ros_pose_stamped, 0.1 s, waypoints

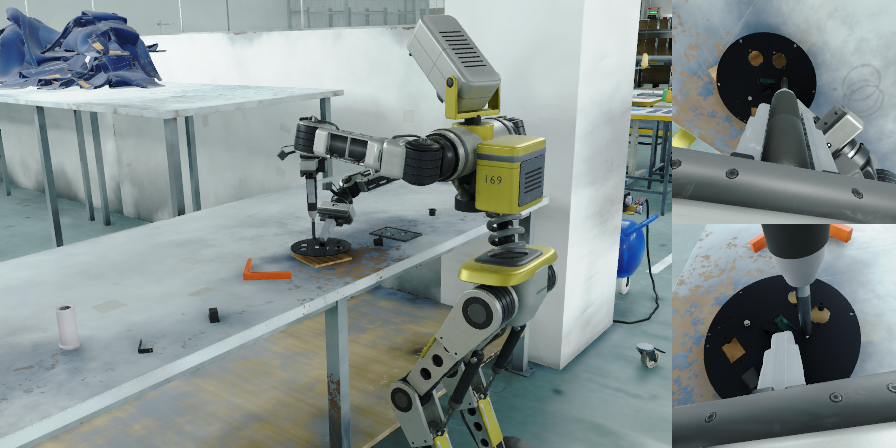R 522 34 49, -14 81 -57, 98 17 0, 0. L 541 54 174, -1 -1 -100, 53 -85 1, 31. Base. Camera -802 1516 649, 63 -73 -27, -76 -64 -3
right_pose: {position: {x: 0.5218, y: 0.0343, z: 0.0493}, orientation: {x: -0.569, y: -0.679, z: -0.298, w: 0.354}}
right_gripper: {position: 0.0000}
left_pose: {position: {x: 0.5413, y: 0.0544, z: 0.1742}, orientation: {x: 0.961, y: 0.278, z: -0.007, w: 0.005}}
left_gripper: {position: 0.0306}
base: {forward: 0.0000, left: 0.0000, turn_left: 0.000}

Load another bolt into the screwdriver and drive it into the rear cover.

right_pose: {position: {x: 0.5215, y: 0.0343, z: 0.0496}, orientation: {x: -0.570, y: -0.678, z: -0.298, w: 0.355}}
left_pose: {position: {x: 0.5403, y: 0.0549, z: 0.1750}, orientation: {x: 0.961, y: 0.275, z: -0.006, w: 0.005}}
left_gripper: {position: 0.0000}
base: {forward: 0.0000, left: 0.0000, turn_left: 0.001}
